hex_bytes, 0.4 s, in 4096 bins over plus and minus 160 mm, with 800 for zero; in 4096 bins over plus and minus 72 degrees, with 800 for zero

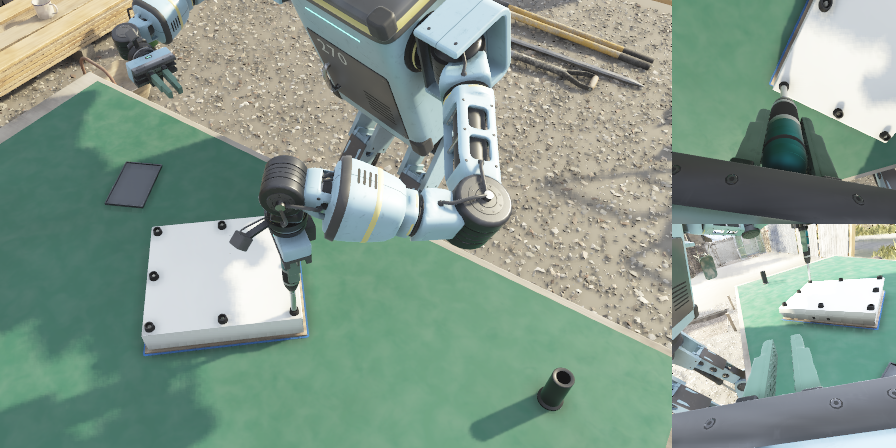R -391 872 1174, 65 16 -75, -76 0 -65, 16. L -81 852 629, -1 100 0, -35 0 94, 31. Base. Camera 1819, 0 76 65, 100 0 0

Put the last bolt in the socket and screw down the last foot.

800800800800800800D9E80E80381D800800800FFF800800800
